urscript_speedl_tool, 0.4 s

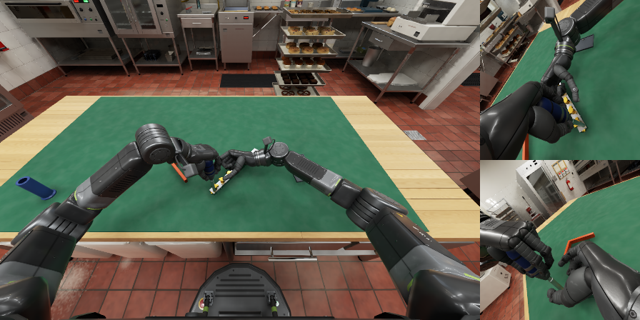R -71 472 346, -72 31 -61, -65 0 76, 31, tips 15 14 124, 15 77 126, 6 44 74, -10 40 66, -22 40 59. L -101 445 323, 3 100 -1, -71 1 -71, 23, tips 21 -26 124, 24 -64 125, 7 -65 125, -10 -43 56, -22 -42 50. Base. Head 0 46. Camera 589, 0 76 65, 100 0 0

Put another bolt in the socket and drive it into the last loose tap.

speedl(in_tool([0.018, 0.004, 0.046, 0.00, 0.00, 0.00]), a=5) # right
rq_move(188) # right
set_thumb([0.000, 0.010, 0.000]) # right
set_index([0.000, 0.003, 0.000]) # right
set_middle([0.000, 0.000, 0.000]) # right
set_ring([0.000, 0.000, 0.000]) # right
set_little([0.000, 0.000, 0.000]) # right
speedl(in_tool([0.000, 0.000, 0.000, 0.00, 0.00, 0.00]), a=5) # left
rq_move(233) # left
set_thumb([0.000, 0.000, 0.000]) # left
set_index([0.000, 0.000, 0.000]) # left
set_middle([0.000, 0.000, 0.000]) # left
set_ring([0.000, 0.000, 0.000]) # left
set_little([0.000, 0.000, 0.000]) # left
set_base([0.000, 0.000, 0.000])
set_head([0.00, 0.00])
